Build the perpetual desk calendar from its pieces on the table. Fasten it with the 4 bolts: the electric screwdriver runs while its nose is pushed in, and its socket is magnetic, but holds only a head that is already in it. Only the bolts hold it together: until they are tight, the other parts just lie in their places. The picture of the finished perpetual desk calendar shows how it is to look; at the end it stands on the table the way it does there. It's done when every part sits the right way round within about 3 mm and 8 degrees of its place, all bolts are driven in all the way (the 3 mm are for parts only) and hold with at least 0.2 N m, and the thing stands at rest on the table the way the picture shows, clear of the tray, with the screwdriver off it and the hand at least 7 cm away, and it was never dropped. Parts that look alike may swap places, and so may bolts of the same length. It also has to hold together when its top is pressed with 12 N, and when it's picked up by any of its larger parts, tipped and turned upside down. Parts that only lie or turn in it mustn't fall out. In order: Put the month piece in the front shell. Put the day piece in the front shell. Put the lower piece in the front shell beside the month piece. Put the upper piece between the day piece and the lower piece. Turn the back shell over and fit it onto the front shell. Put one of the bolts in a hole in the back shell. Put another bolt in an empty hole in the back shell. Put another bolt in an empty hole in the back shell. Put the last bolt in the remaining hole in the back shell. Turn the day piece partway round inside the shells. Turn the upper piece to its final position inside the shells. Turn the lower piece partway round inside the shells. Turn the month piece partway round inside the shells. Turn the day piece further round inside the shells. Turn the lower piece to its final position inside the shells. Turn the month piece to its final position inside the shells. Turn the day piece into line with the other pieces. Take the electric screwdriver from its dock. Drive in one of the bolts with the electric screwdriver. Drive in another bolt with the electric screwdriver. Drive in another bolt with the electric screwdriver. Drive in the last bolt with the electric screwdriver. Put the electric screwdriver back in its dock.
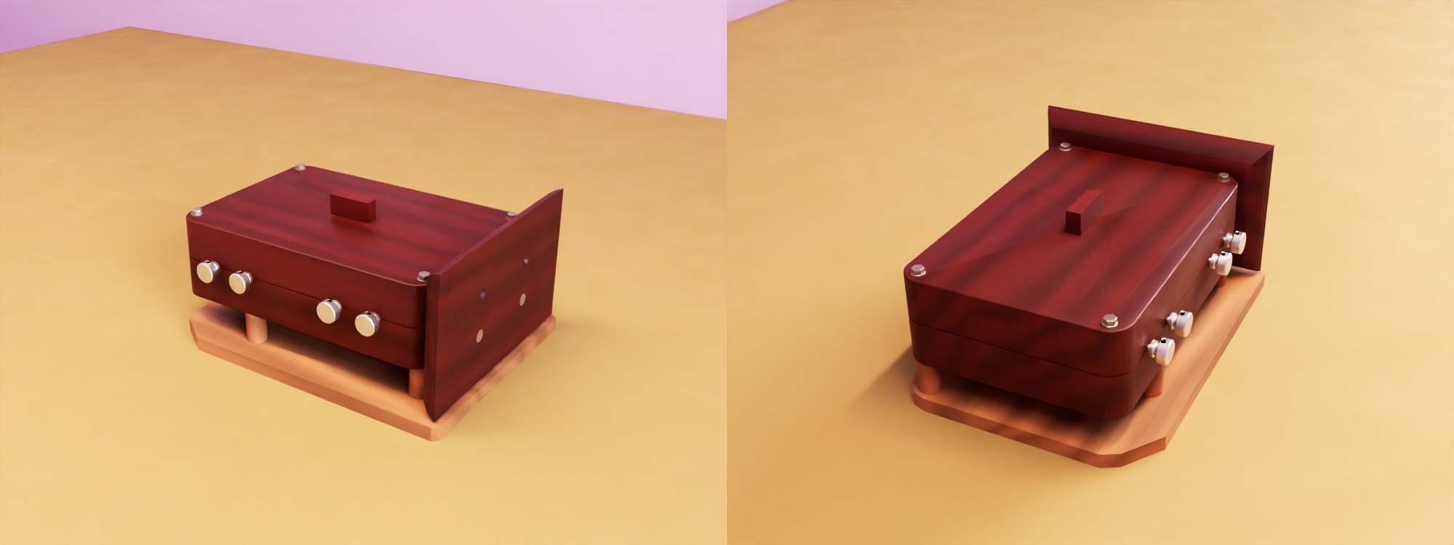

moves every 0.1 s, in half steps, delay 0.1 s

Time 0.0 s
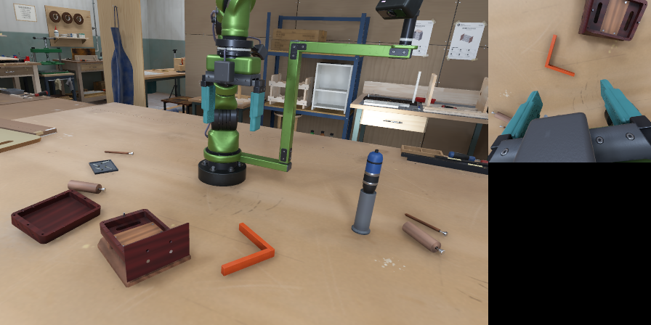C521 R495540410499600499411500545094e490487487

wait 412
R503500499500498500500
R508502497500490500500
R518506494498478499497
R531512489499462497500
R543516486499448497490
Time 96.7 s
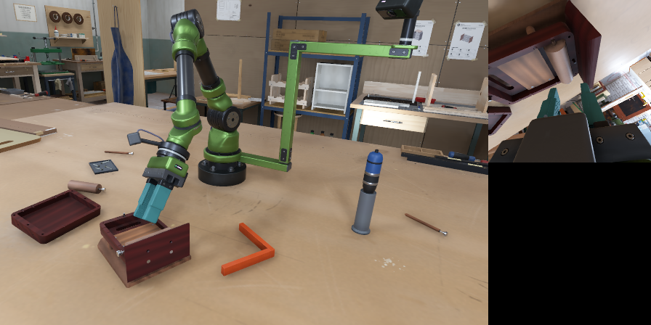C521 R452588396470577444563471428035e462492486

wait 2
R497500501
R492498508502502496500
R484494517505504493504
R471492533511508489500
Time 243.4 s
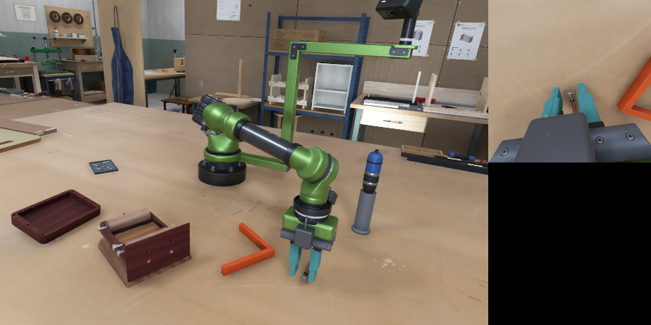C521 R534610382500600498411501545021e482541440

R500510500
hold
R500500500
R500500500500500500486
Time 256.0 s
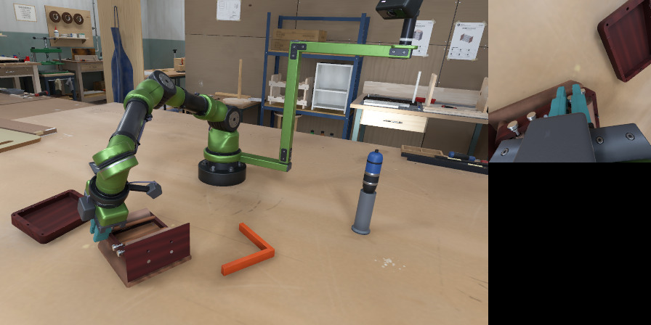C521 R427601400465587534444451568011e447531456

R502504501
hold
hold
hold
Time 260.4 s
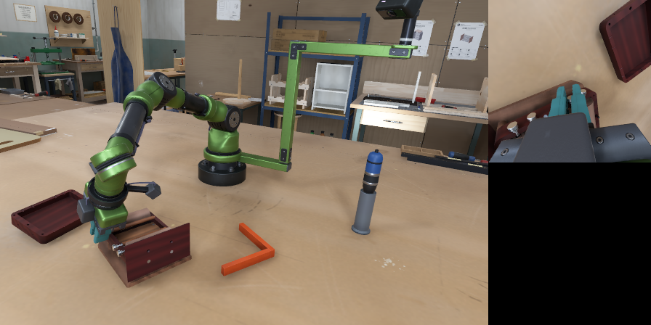C521 R427601400466587535443451566011e447531455

hold
hold
hold
hold
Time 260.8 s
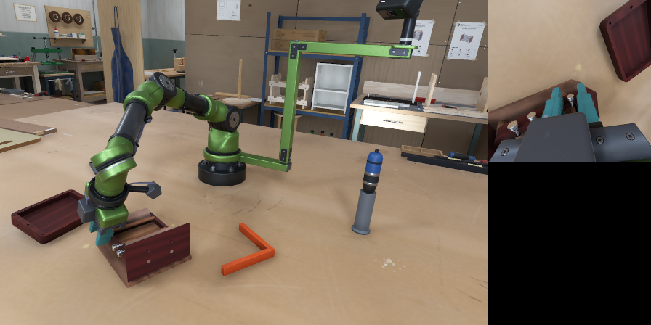C521 R427601400466587535443451566018e447532455

hold
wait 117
R500498500
R503492499
R503480497
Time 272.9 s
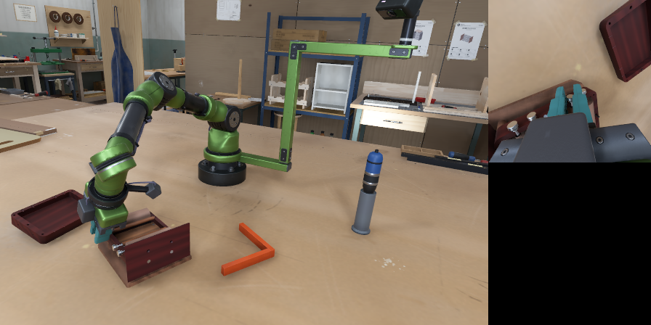C521 R427601400466587535443451567014e447531455

R504466495500500500503
R498454499498498499500
R485446509497496497509
R466442525499492493500
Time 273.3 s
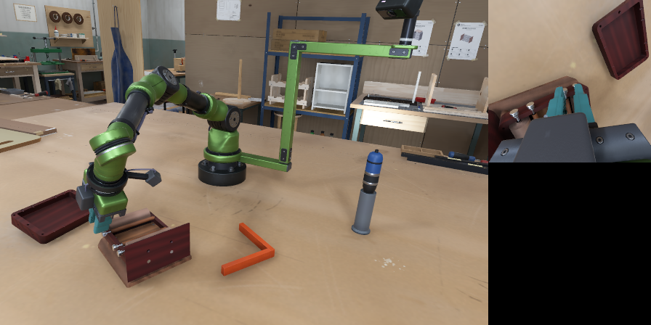C521 R427593400466588534442452566023e449528456

R449444539498488490506e464458554
R439450548496486490500
R432454552494486489504
R430464553494484489500
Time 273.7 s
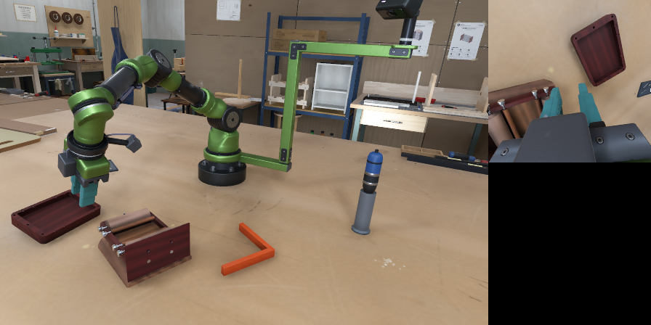C521 R416581409470591529433458562033e443519467

R427478554493484491500e462478569
R429496555493484491500
R428516557494484489500
R428532557493484491500
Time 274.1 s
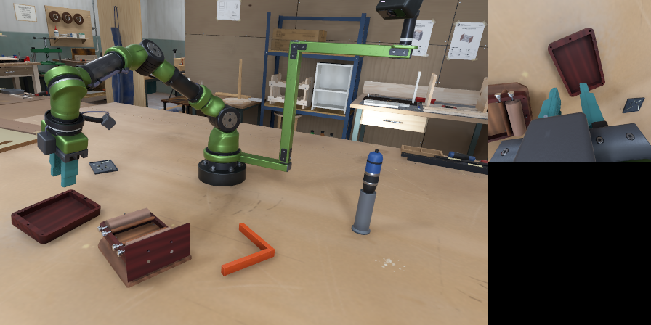C521 R400578421474594520423467555033e435513482

R429540555493484491504e457516560
R436540549493484491500
R445536544494486493500
R458526532495490496500
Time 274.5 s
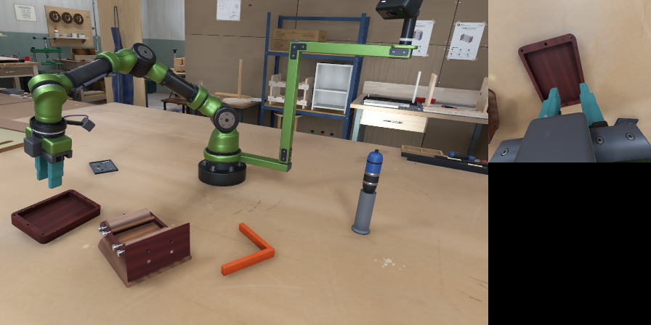C521 R385586432479597513415475546033e426516494

R472516521497494497504
R485508511498498499504
R494504504500500500504
R500500500500500500504
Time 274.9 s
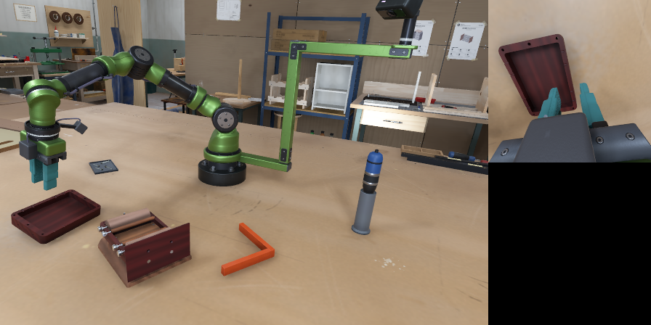C521 R380589436480598510413478544033e423518499

R500500500500500500504
R500498500500500500497
hold
R500500500
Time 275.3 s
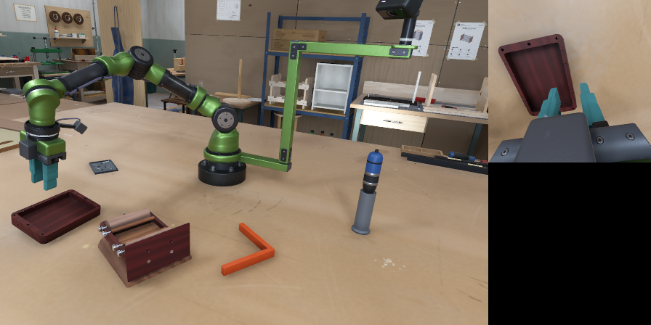C521 R380589436480598510413478544034e423518499

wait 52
R500500500500500500503
R498504499
R497510501500500500494
R497524503e490516504
R496540505500500500485
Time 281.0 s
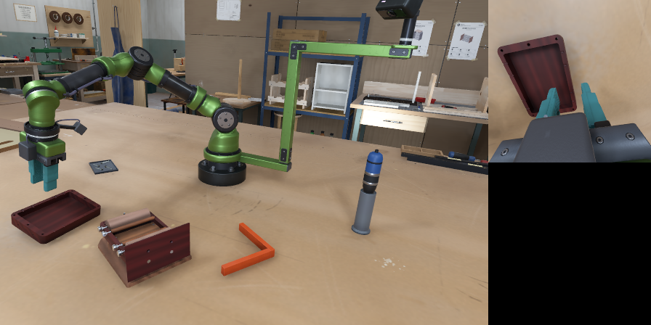C521 R380590436480598510413478544037e423519499

R494550504
R491550505
R494542504
R495530502500500500497
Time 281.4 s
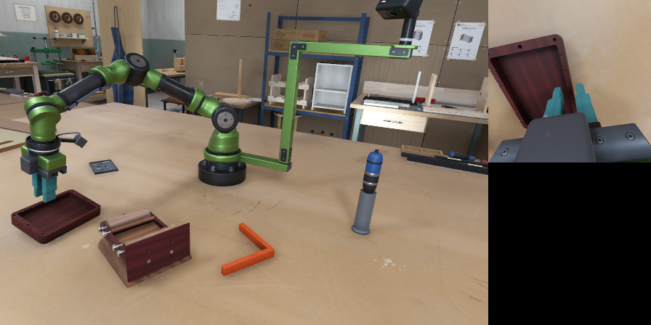C521 R378600437481598510413478544022e420524500

R496520500
R496510498
hold
R500502500
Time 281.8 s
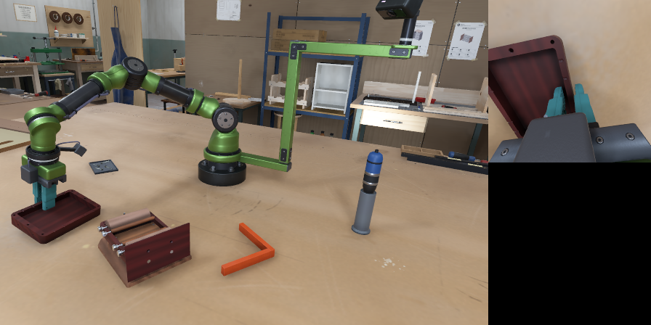C521 R377605437481598510413478544019e419526499

R500500500500500500481
hold
R502500501
hold
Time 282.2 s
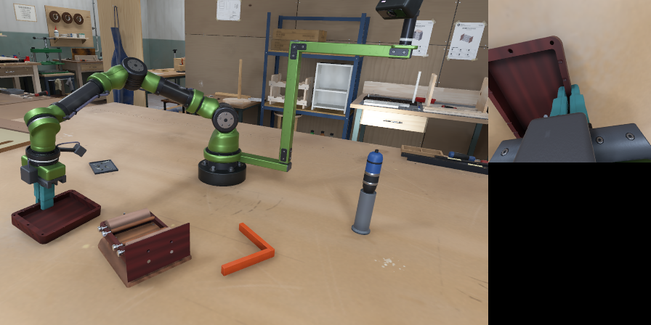C521 R377605437480598510413478544008e419526499

hold
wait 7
R500494500
R500488500
R500474500498502499500
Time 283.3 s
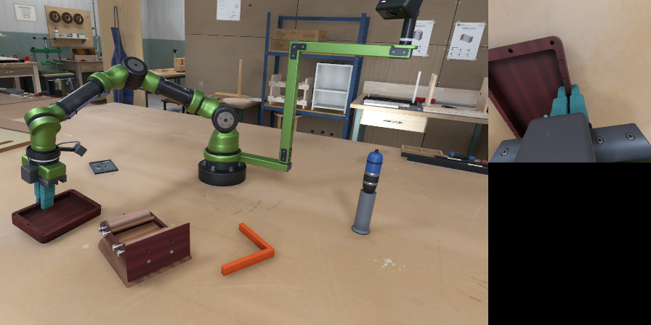C521 R378604437480598510413478543008e419526499

R501460503496508500500
R507446505488518497500
R515440506481530494500e521456528
R518440510475544492500e531444530
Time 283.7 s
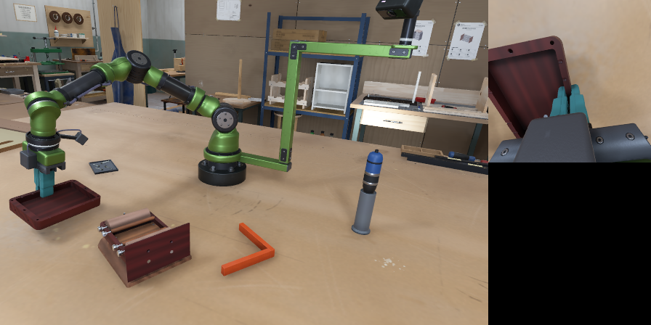C521 R379595438483598506417482553008e421521502

R519444512471556488500e535442534
R522454514468560482500e537446535
R524464515469560480500e544446529
R526468515471560477500e551444517
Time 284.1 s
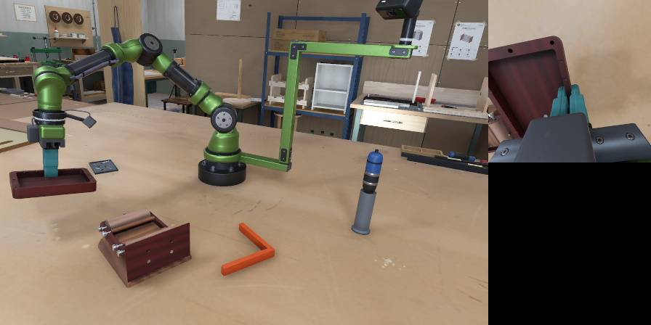C521 R383584441492599489445505584008e428509509

R524464515472560475500e555448508
R524462515475558472500e552454505
R524464515476558468500
R525468513475558466500e542470503
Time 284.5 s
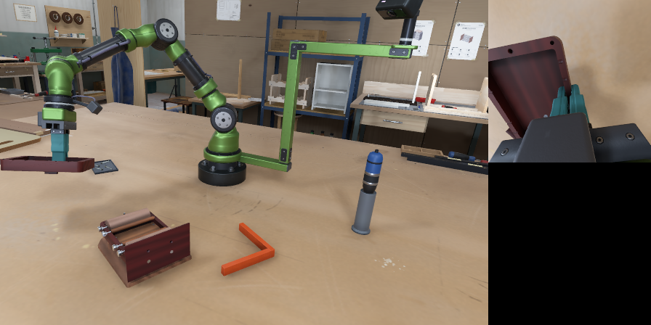C521 R388577444501596471490529595008e440498512

R523472512477556462500e541474496
R523476512480554461500e533480494
R524484515481554457500e526484494
R524488515482552455500e521488491
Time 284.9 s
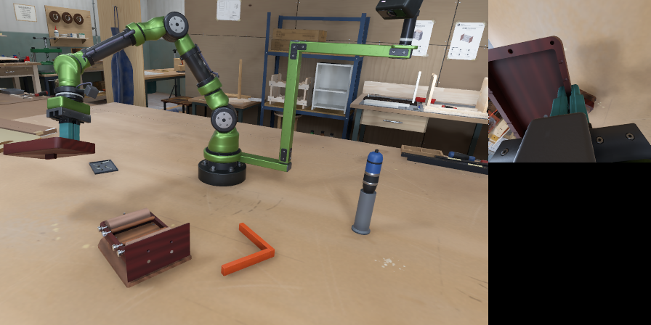C521 R393571447511588453539539583008e448492512

R524490515485550454500e517492490
R522492516486548451500e512496488
R521490513487546449500
R522492514488542447500e500500496
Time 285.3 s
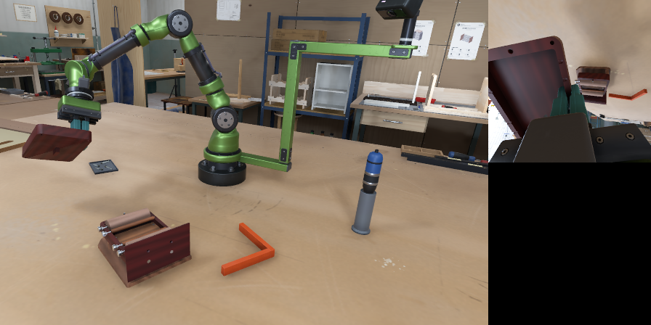C521 R398569451520576438579525556008e452490509

R522492516488542445500
R522492516489538443500
R523494516492536442500
R523502516493534439500e486508496
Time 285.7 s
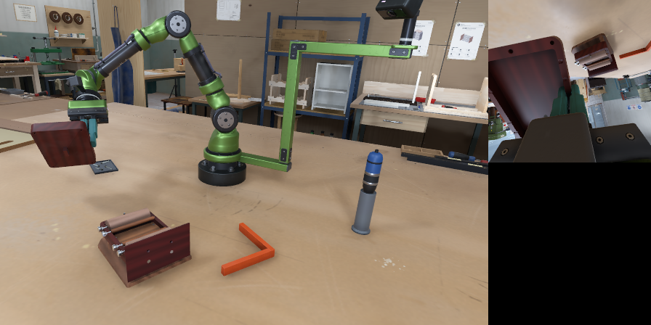C521 R403568454527560425596491528008e452490510

R523508518493530439500
R523514518494528437500e472516495
R522518520495526435500
R523520518495522435500
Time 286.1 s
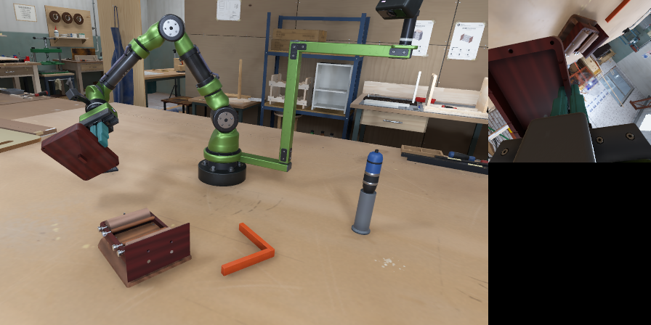C521 R408570458533542415585447507008e447493509

R521520517498518434500e460528492
R521520517498514432500
R523518516498512432500e459534494
R523518518498510434500e459536494
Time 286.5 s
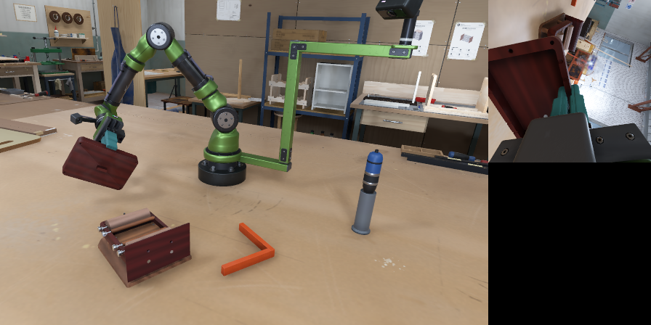C521 R413574462538522410548412499008e439499508

R520518519498506438500
R517524516498502447500
R512530512499500461500
R507530505500500478500
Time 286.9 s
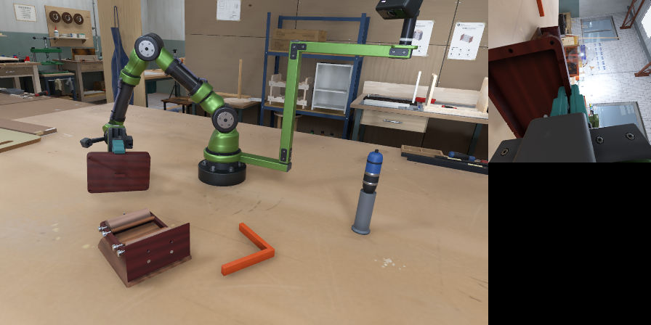C521 R417579466539504408507400499008e430507509

R502524501499500491500e482524490
R500514500
R500504500500500500500
hold
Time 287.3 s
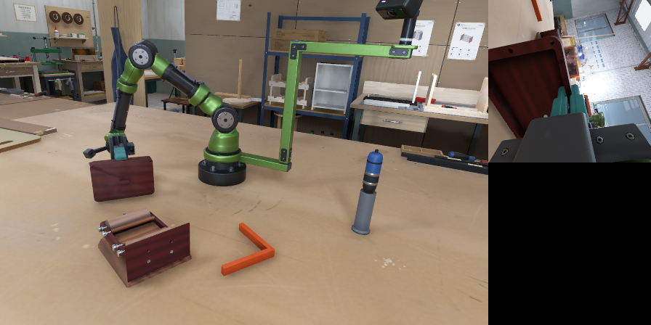C521 R418584466540501408499400499008e426512508

hold
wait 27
R500502500
R500504500
R500506500
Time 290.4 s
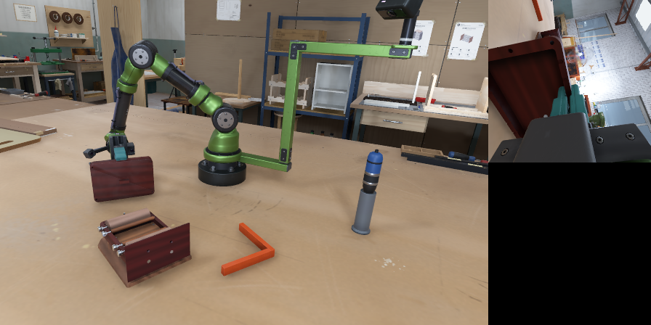C521 R418584466539501408500400499008e426512508

R500506500499500502500
R500504500
R499504502
R499504502
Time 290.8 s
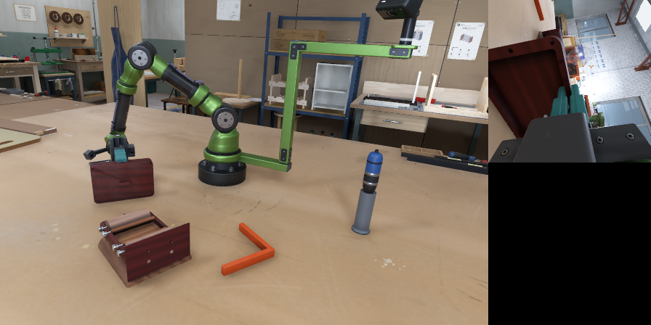C521 R418585466539501408501400499008e425513508

R500504500
R500506500
R500500500
hold
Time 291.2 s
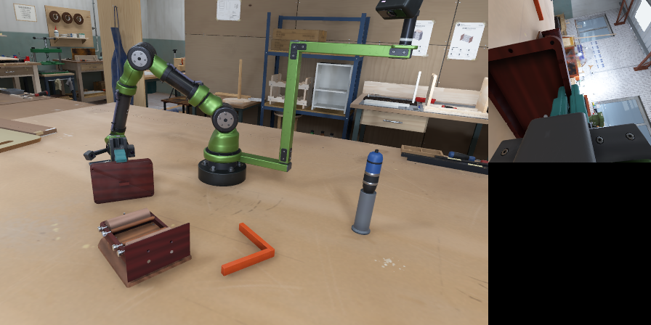C521 R418585466539500408500400500008e425514508

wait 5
R500500500500500500515
R500500500500500500512
hold
hold
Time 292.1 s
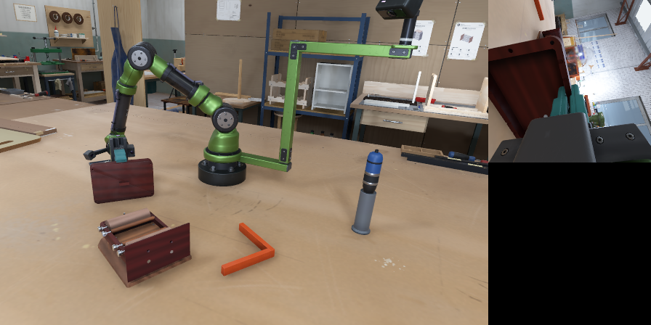C521 R418585466539501408500400499010e425513508

hold
hold
hold
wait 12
R498500506
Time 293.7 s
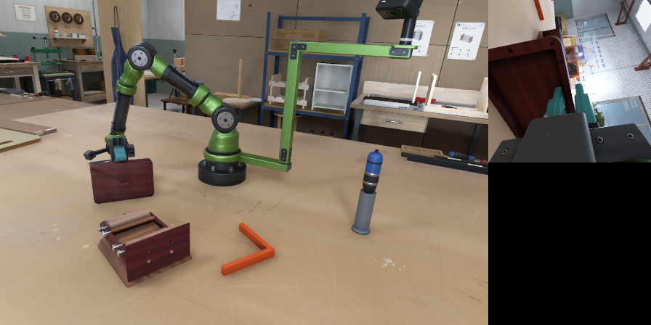C521 R418585466539501408500400499020e425513508

R495502511e497504501
R491500520500500506500e498502499
R488498529501500513500
R488496529501498524500
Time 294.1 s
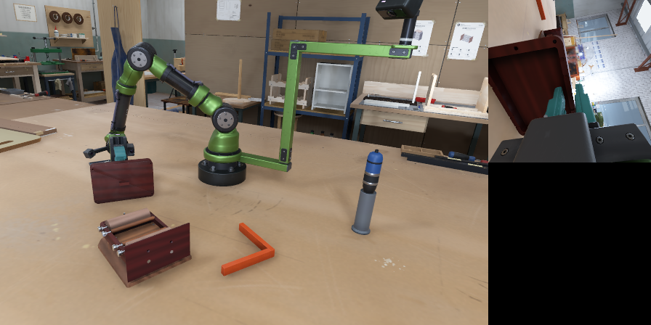C521 R416585470539502408504400499020e425514508

R490494524502498536500e515482495
R495492513504496547500
R500492500503492555500
R505492493504490558500
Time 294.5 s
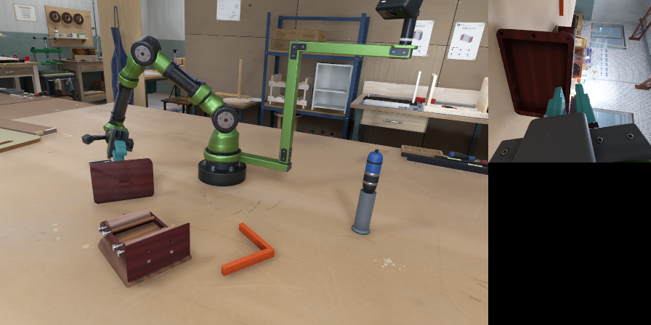C521 R415584474539516409533406498020e428510508

R506492492504488558500
R504492491504484558500
R502492490504482558500
R504490491504480556500
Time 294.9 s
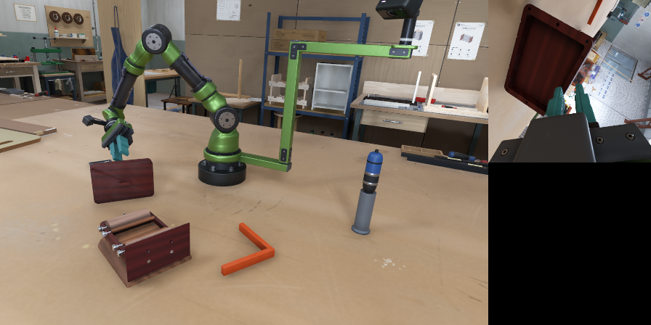C521 R416582472537535414570429502020e437501505

R504488491505478554500
R503490493506476552500
R505490493506472552500
R505490493507470551500
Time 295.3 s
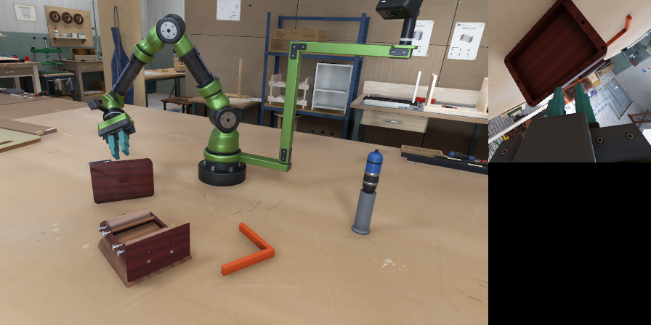C521 R416580470533553422592463514020e448493504

R503490493508468549500
R503490493508466549500
R503488493508464547500
R503488493509462545500
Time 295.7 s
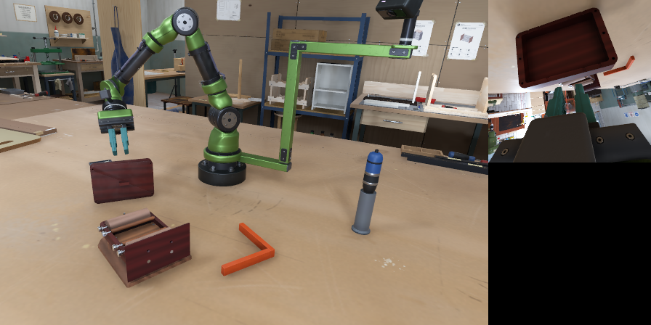C521 R417578468528569433593497537020e458488505

R500488494510460543500
R501490492513456542500
R503490493513452542505
R504494491515442546500
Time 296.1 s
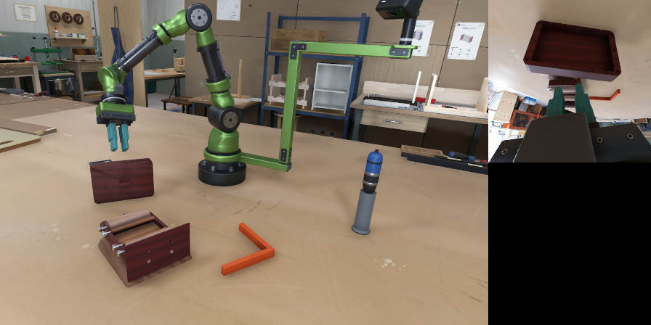C521 R417575467522582448573521565020e467485507

R504498491519434547500
R505502489523430544500
R503508488524428541503
R505512487524432532500
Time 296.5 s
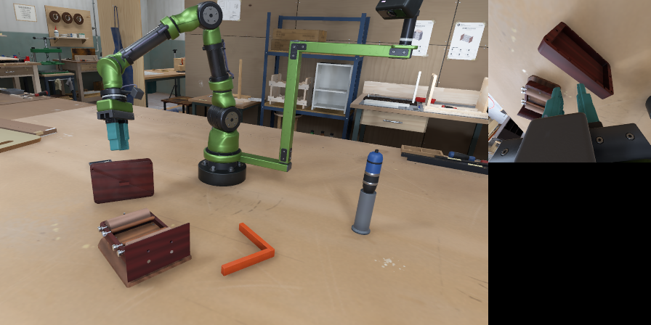C521 R418575465513595471524526594028e473483508

R507514488522438525503
R505516489522442520500
R504516491523446516504
R504516491522448514500
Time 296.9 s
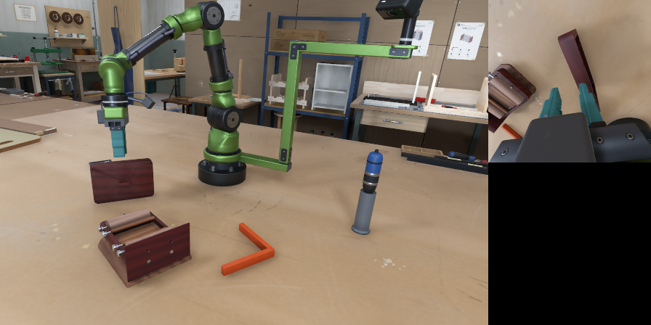C521 R419578462504600491475509596035e474483505

R507516490524446510503
R507516490525446508500
R505516489526446506503
R505514489527448503500
